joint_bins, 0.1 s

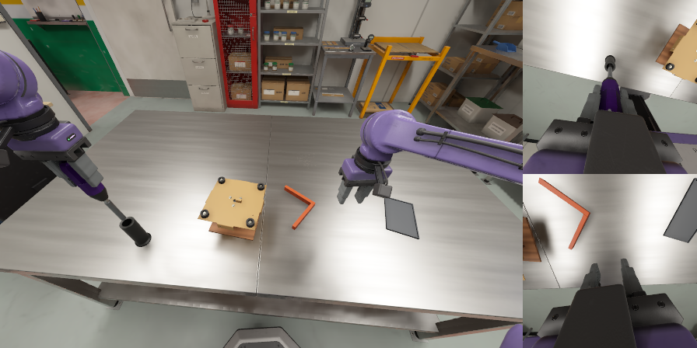R joints 142 59 48 116 -35 -102 77, 441 -261 174, 1 0 -100, 1 -100 0, 40. L joints 159 66 45 104 -15 -131 74, 431 363 288, 1 0 -100, -7 -100 0, 34. Torso joints 627. Base. Head -3 45. Camera 131 -4 586, 71 -3 -71, -5 -100 0

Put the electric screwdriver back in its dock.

128 128 128 128 128 128 128 107 121 133 131 132 120 132 127 64 128 128 128 128 128 128
